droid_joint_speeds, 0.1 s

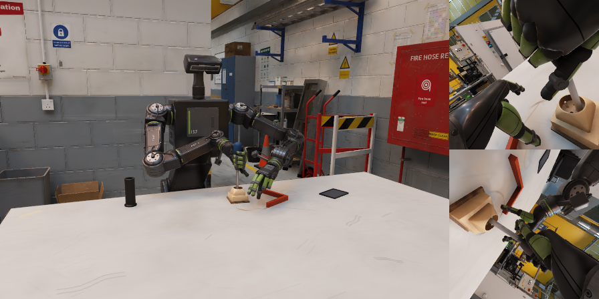R joints 53 13 -75 118 -12 -90 -18, 493 17 151, 86 -44 -27, 42 90 -14, 0, tips 65 96 79, 21 38 82, 5 35 79, -12 33 74, -28 42 73. L joints 57 46 -71 96 80 -23 -3, 547 77 50, 18 -43 -88, -67 61 -43, 96, tips 15 11 123, 23 -104 125, 6 -104 125, -10 -40 66, -21 -40 60. Torso joints 324. Base. Camera 1657 -474 468, -92 35 -19, 35 94 1

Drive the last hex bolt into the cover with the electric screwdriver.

[0.00, 0.00, 0.00, 0.00, 0.00, 0.00, 0.00, 1.00, 0.000, 0.000, 0.000, 0.000, 0.000, 0.000, 0.000, 0.000, 0.000, -0.002, -0.004, -0.010, 0.000, 0.000, 0.000, 0.00, 0.00, 0.00, 0.00, 0.00, 0.00, 0.00, 0.00, 0.000, 0.000, 0.000, 0.000, 0.000, 0.000, 0.000, 0.000, 0.000, 0.000, 0.000, 0.000, 0.000, 0.000, 0.000, 0.000, 0.000, 0.000, 0.00]
